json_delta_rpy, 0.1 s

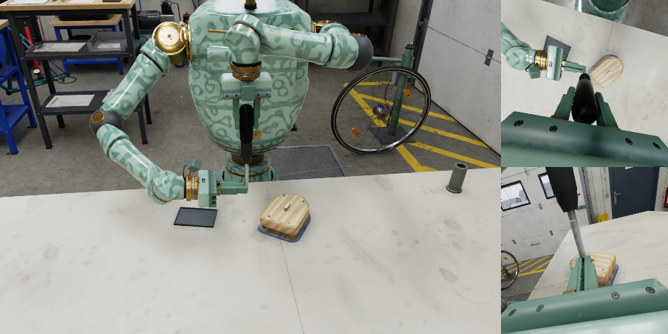R 452 -61 122, 1 100 -8, 100 -1 0, 3. L 455 -52 316, 0 0 -100, 0 100 0, 35. Camera 1355 -145 756, -84 10 -53, 11 99 0

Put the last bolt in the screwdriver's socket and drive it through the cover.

{"right": {"position": {"x": 0.0, "y": 0.3, "z": -2.2}, "grip": 0.03}, "left": {"grip": 0.22}}
